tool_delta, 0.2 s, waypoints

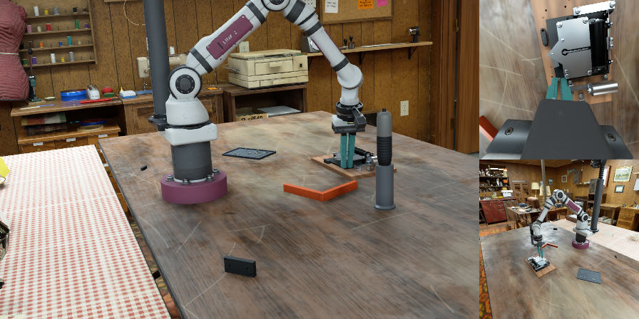R 265 421 1528, -2 98 20, 100 1 8, 6. Camera 450, -2 25 97, 100 7 0

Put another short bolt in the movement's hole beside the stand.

R500500501500500500515
